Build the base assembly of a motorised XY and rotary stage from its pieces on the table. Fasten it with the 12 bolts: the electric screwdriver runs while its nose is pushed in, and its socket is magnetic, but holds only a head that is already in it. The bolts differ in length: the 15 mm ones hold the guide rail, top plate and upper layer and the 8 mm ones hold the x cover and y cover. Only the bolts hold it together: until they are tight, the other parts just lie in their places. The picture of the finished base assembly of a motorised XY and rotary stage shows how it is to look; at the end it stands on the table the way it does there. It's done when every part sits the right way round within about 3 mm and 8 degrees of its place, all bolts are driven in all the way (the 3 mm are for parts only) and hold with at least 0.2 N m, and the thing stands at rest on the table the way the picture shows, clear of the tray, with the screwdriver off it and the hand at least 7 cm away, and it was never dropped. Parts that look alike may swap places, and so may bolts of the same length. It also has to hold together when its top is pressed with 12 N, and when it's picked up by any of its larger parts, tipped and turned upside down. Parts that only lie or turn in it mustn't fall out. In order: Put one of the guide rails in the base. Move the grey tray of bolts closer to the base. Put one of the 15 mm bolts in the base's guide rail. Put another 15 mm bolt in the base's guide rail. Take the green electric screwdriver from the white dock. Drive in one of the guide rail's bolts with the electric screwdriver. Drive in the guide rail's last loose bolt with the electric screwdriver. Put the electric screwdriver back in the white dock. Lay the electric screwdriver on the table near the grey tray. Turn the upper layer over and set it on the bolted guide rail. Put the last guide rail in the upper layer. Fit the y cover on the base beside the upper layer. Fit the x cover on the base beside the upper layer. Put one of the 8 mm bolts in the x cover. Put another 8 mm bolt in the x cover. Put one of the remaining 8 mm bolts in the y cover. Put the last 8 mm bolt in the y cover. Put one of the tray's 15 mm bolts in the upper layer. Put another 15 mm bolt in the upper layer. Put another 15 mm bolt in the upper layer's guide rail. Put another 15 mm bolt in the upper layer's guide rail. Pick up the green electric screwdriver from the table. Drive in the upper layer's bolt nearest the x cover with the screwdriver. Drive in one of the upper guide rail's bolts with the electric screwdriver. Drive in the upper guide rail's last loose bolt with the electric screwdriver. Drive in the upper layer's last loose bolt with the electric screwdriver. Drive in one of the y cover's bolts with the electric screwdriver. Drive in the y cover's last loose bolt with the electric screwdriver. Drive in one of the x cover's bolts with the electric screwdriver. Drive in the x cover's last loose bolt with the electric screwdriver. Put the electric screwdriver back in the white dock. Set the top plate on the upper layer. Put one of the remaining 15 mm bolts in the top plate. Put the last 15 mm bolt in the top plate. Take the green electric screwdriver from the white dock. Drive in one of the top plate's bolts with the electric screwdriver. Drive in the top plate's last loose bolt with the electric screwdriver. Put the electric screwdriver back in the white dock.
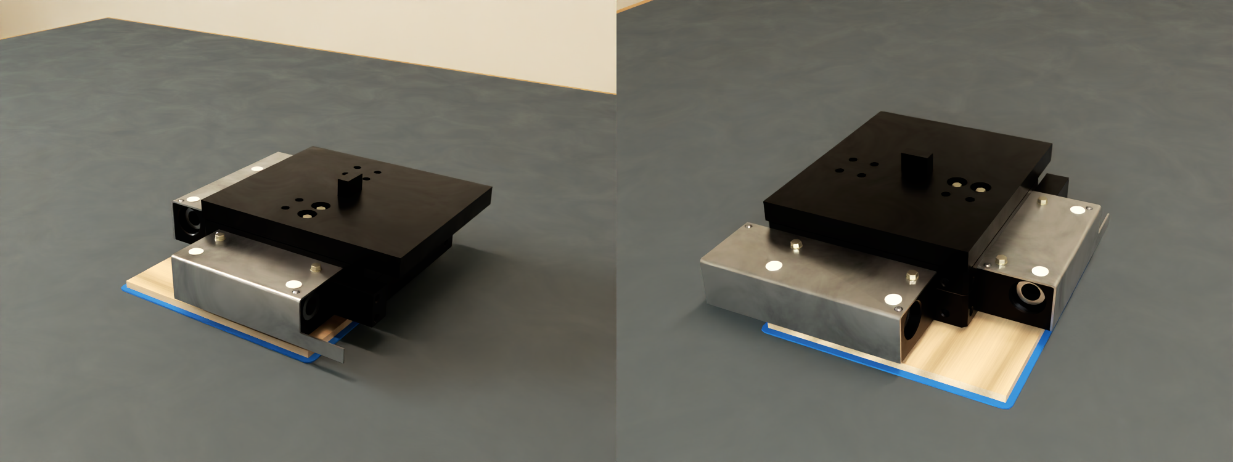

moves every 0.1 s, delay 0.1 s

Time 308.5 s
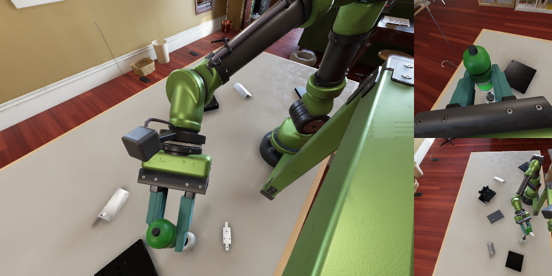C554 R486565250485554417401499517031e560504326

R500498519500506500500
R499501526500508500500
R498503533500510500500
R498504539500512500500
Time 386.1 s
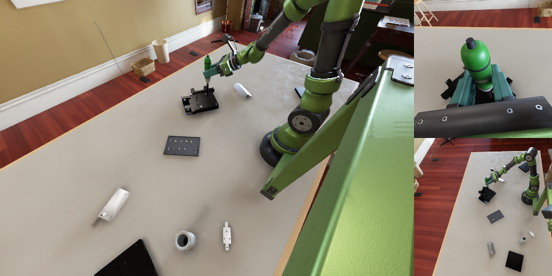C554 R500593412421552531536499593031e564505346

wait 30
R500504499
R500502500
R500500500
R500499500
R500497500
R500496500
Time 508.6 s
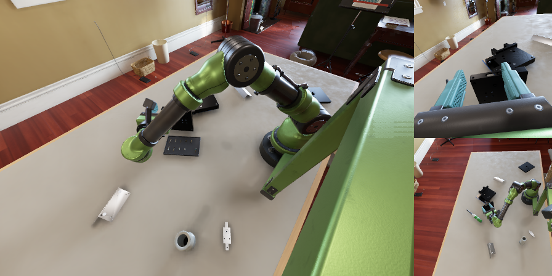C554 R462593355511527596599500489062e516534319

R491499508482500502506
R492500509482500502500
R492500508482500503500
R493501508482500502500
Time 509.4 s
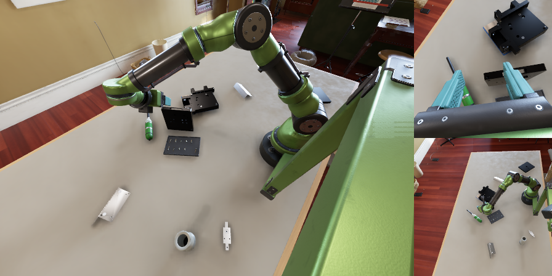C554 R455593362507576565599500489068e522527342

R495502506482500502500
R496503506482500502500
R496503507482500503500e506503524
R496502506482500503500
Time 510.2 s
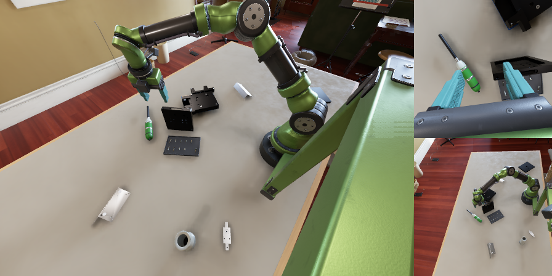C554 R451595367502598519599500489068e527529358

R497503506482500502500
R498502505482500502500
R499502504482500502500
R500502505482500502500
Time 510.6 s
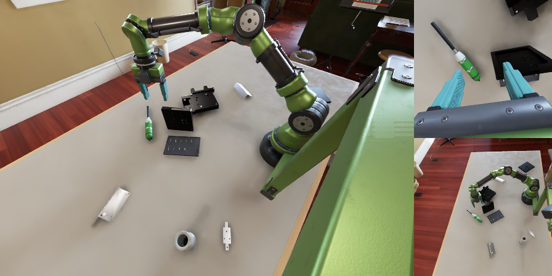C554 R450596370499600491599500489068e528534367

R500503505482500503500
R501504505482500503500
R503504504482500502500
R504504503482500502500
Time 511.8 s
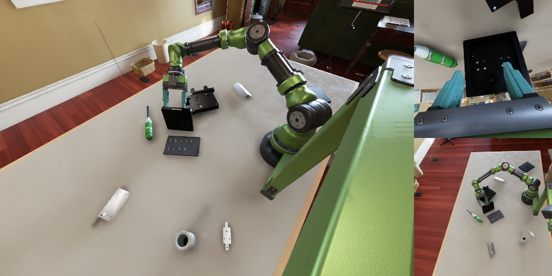C554 R467611369492572431599500489068e544551393

R511510496
R505505498
hold
hold
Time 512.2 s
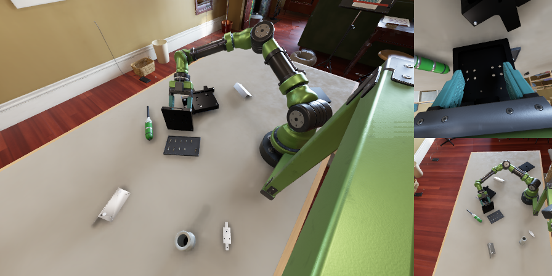C554 R471615367492571430599500489068e549551395

hold
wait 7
R500502498
R499504497
R499506494
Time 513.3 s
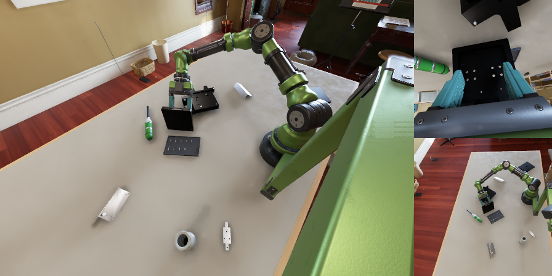C554 R471616366492571430599500489068e549551395

R498508492
R498508492
R499507493
R500505495
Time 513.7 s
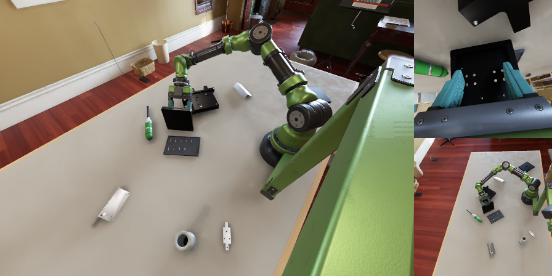C554 R470619363492571430599500489068e548552395

R500503498500500500526
R500501499
hold
hold
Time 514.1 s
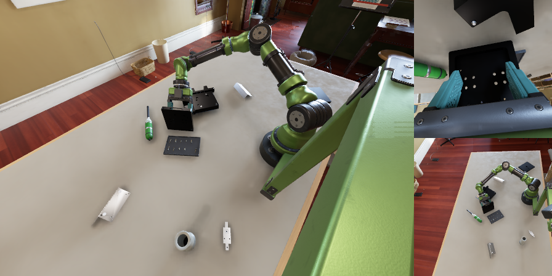C554 R470620362492571430599500489079e548553395

hold
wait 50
Re488474482
hold
hold
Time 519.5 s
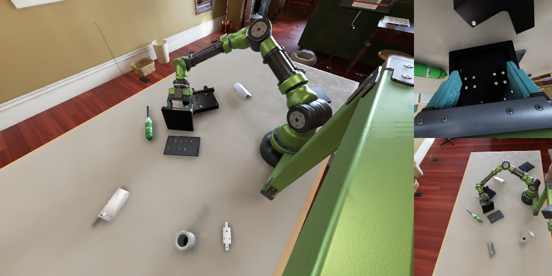C554 R470620362492571430599500489080e545549392

hold
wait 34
R500498500
R500495500
R500488500
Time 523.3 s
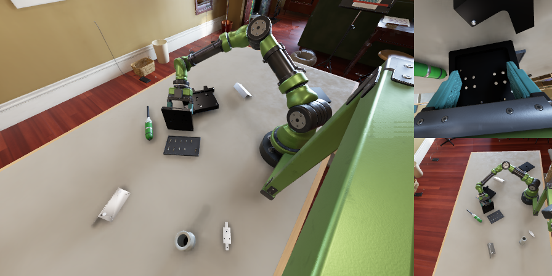C554 R470620362492571430599500489080e544546391

R501481501501501500500
R502475502502501498500
R503470504502501495500
R504469506504503493500
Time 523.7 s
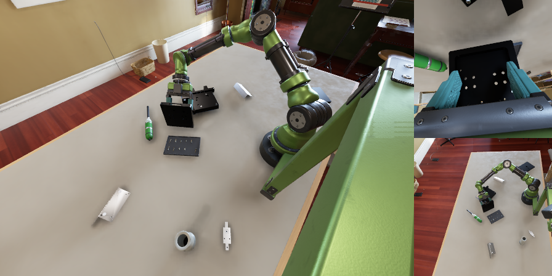C554 R471612363492572432599499488080e546542389

R506471508506504491500
R508477510507505488500
R509483513508506487500
R509489514509506486500
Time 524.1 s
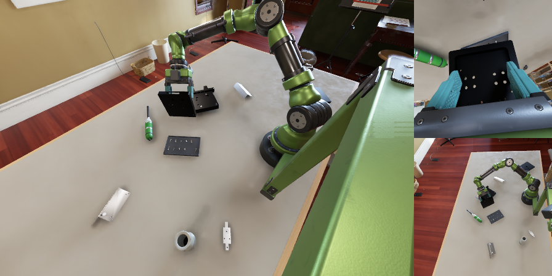C554 R474600366499579438597486482080e546533382

R510493514509506486500
R510495513510507487500
R510496513510507487500
R509496513511507487500
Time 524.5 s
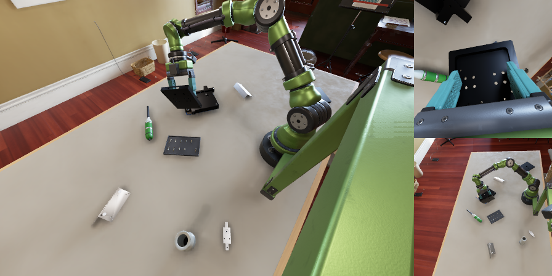C554 R478597372511586450590470469080e543530377

R510497514511507488500
R510497514511507488500
R510498514511507488500
R510499513512507489500
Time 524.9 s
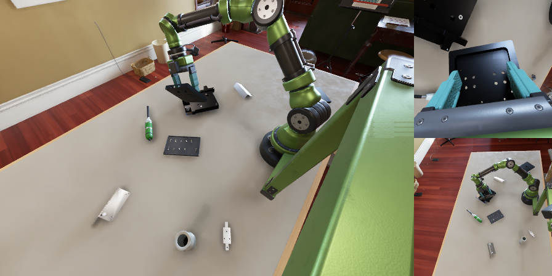C554 R483596379525590465577460451080e540528372

R510499513512507489500
R510499513512507489500
R510499514513507490500
R510499514513507491500
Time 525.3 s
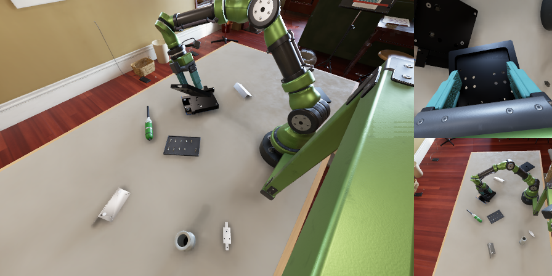C554 R487596384535591477566458437080e537528370

R510499513513507490500
R510499513514507490500
R510500513514507491500
R510501514514507492500
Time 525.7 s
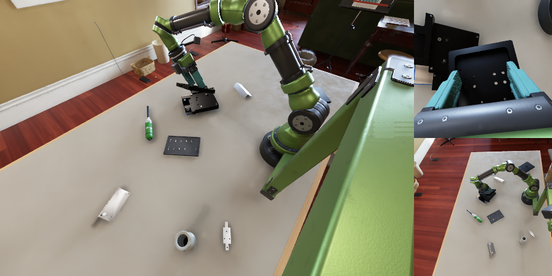C554 R492595390547588492552465422080e534528367

R510502514515507492500
R510504513515506492500
R509506513515506493500
R509510513514506493500
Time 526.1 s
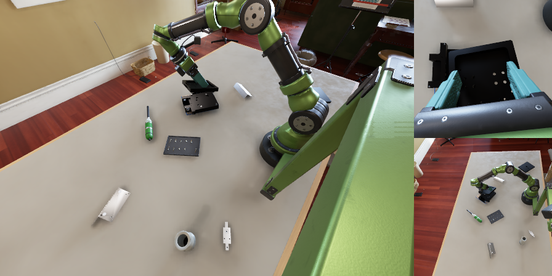C554 R496597396557582506540478411080e532528364

R509516512513505494500
R508523510512504495500e493511506
R506528508510503496500
R503529506506502497500
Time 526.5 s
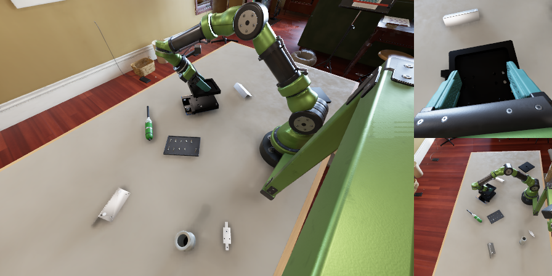C554 R500604402565574517531494405080e529532365

R501528503503501498500
R500523501502501500500
R499517500
R499510501
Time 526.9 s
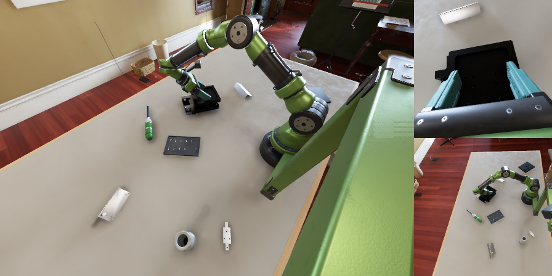C554 R501616403568571520528500404080e525538368

R499505500
hold
hold
R500499500
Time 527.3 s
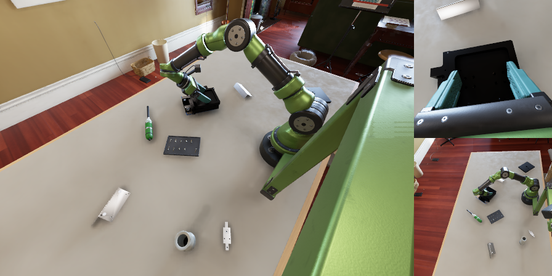C554 R500620403568571520528500404080e524540368

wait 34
R499500501500500499500
R498500501
R498500501501500499500
R498500501
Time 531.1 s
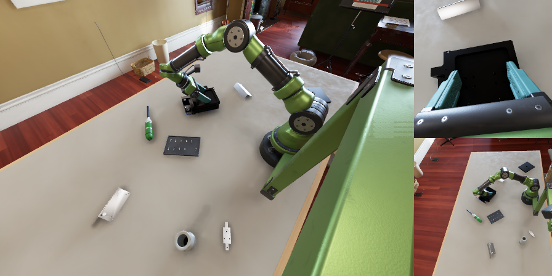C554 R500620404568571520528500404080e524540368

R497501501
hold
R499500500
R499499500
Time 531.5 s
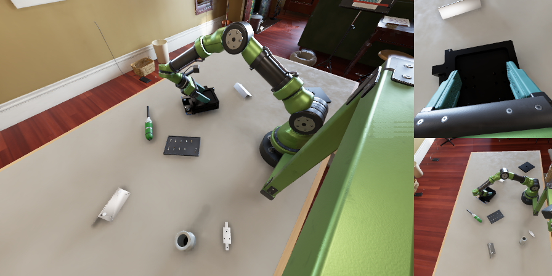C554 R499620404568570521528501404080e523541368

hold
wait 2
Re494498489
hold
hold
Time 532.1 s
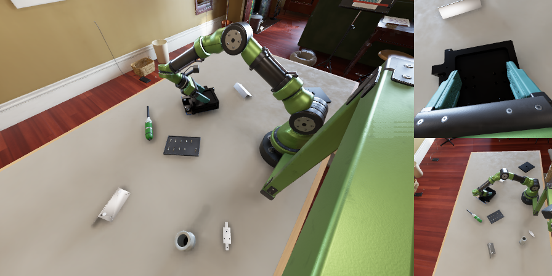C554 R499620404569570520528500404080e522541366

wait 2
R499500500
R499502500
R499504500
R499504500
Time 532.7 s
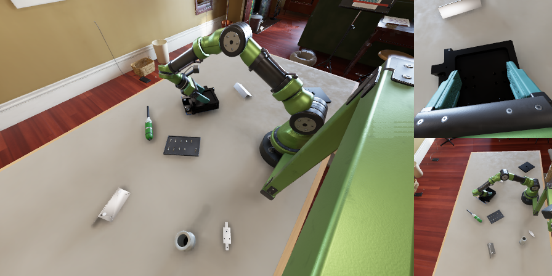C554 R499621404569570521529500404080e521541365

R499502500
hold
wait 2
Re496500494
hold
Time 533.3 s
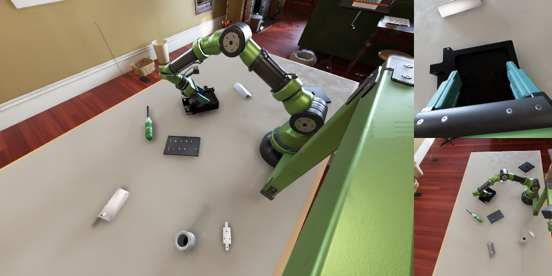C554 R499622404568570521529500404080e521542366

hold
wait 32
R499500500500500500490
hold
hold
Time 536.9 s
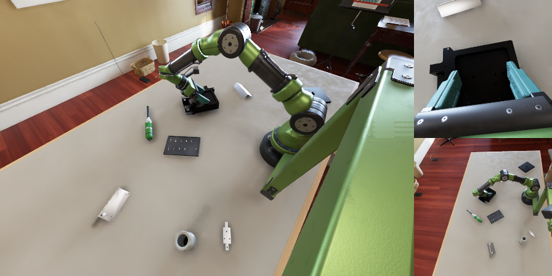C554 R499622404568570521529500404080e520542364

hold
hold
hold
hold
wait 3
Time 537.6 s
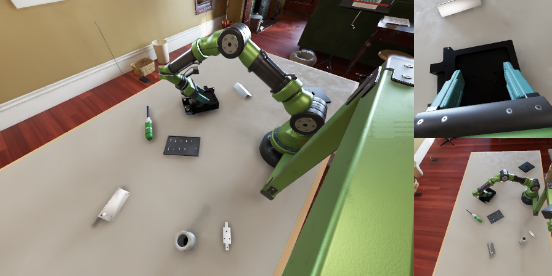C554 R499622404568570521528500404070e520542364

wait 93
R499500500
R498498500
R496495499
R493492498
R490490497
R488489496
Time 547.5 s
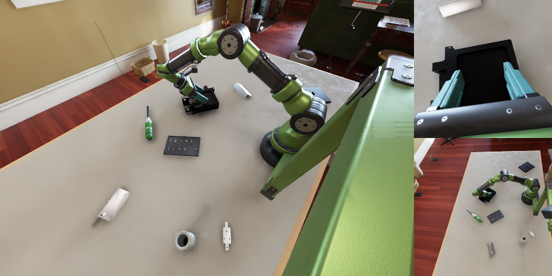C554 R497619404568570521529500404070e519542363

R488488494
R490490489500501501500
R494493482500501503500
R499496473500501504500
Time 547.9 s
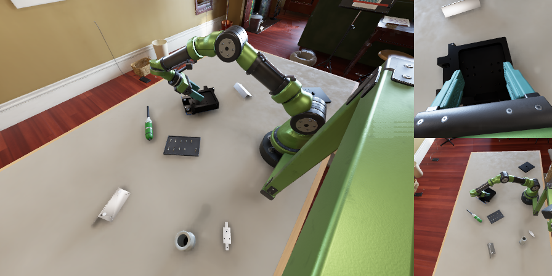C554 R492614400568571520527501404070e518541360

R503499464500502506500
R506502457500502507500
R508503454500502507500
R509504453500503508500
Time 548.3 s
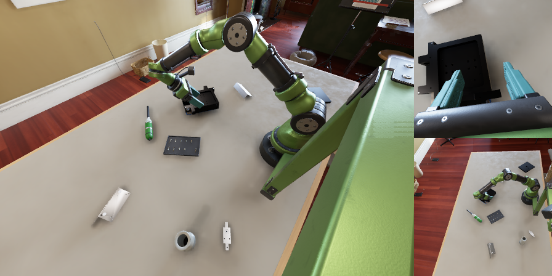C554 R493614385562576519526503403070e522533356

R509504453499503508480
R508504452499503507500
R508504452499503507500
R508504452499503508500
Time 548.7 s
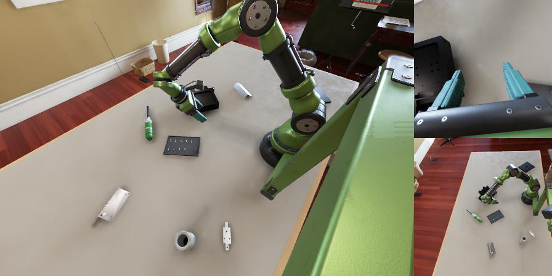C554 R497616364553583517522506403060e529523350

R508503453499503508500e513487490
R508503453499503507500
R508504454499503507500
R508504453499503508500
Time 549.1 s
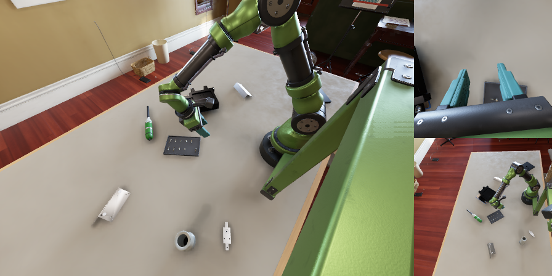C554 R500618343544589514517507402050e534517345

R508504453499503508500
R508504454499503507500
R508503454498503507500
R508503453498503507500
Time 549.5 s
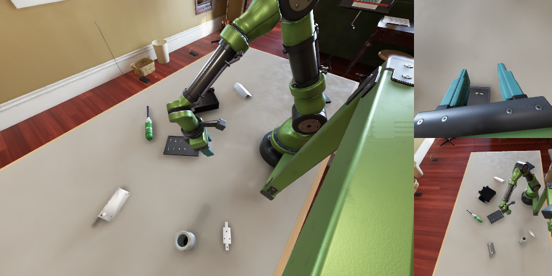C554 R504620322534594511512508401050e538514338

R507503453498503507500
R508504453498503508500
R509504453498503508500
R508503453498503507500
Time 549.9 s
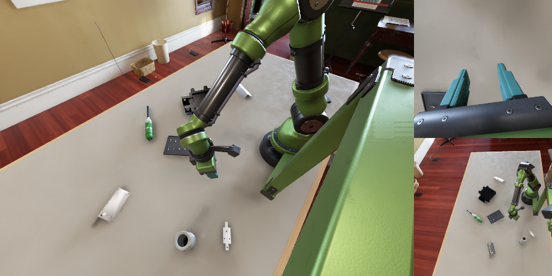C554 R508621301523597507506506400050e540512331

R507503453498503507500
R507503453498503507500
R507503453498503507500
R507502452498503507500
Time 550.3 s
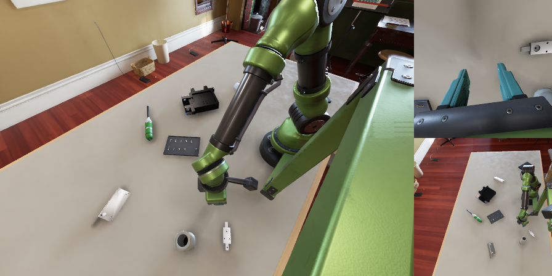C554 R511623280513599504501504400050e540512322

R508502455498503507500e494507482
R507502460498503506500e490508488
R505501469498502505500e491508491
R504501479499501504500
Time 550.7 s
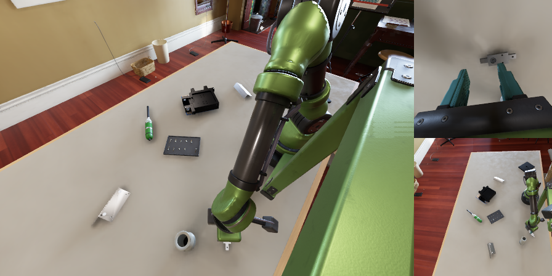C554 R514624261503600501497501400050e537515314

R502501488499501502500e496503496
hold
R500500499
hold
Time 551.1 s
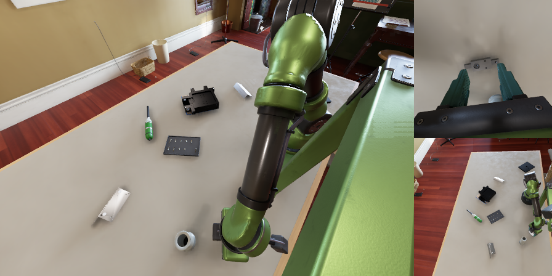C554 R515624254499600500495500400050e535517312

hold
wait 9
R500502501
R501506501
R501511502
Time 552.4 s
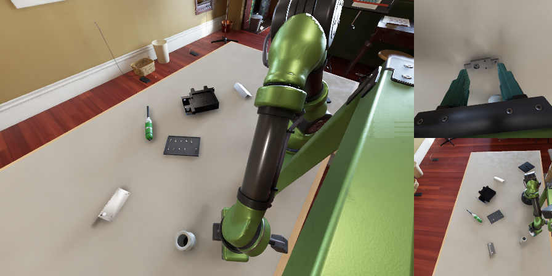C554 R515624254499600499495499400050e535517312

R501514502
R501514501
R501511500
R501507500
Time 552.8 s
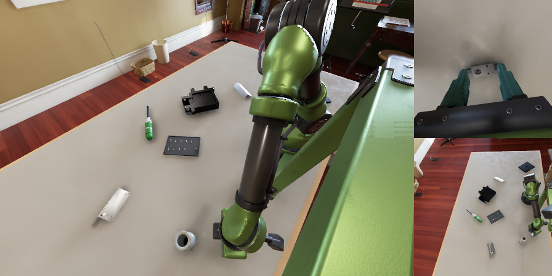C554 R516630255499600499495499400050e533519310

R500504500500499500460
R500501500500499500460
R500500500500500500460
hold
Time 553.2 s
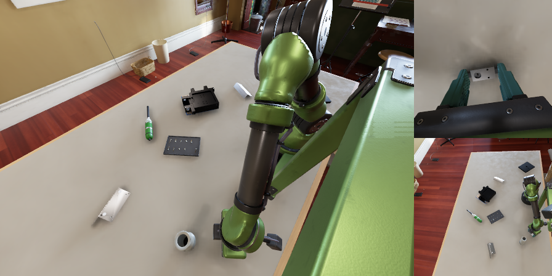C554 R516632255499600500496500400050e532520309

R500500500500500500460
R500500500500500500490
R500500500500500500490
R500500500500500500490
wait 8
Re512494490
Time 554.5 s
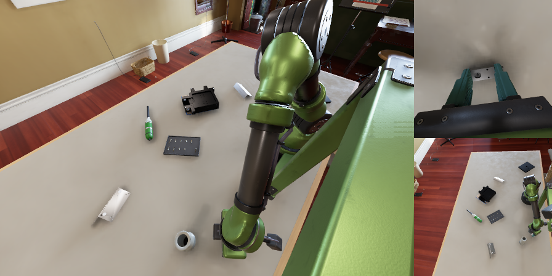C554 R516632255499600500496500400039e532520309

hold
hold
hold
hold
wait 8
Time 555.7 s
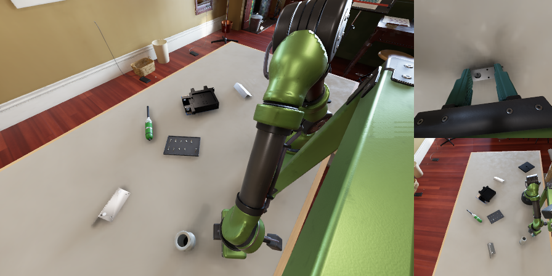C554 R516632255499600500496500400039e535519307

R500497500
R500494501e499499506
R499491505
R497488512
R496487522500499500500
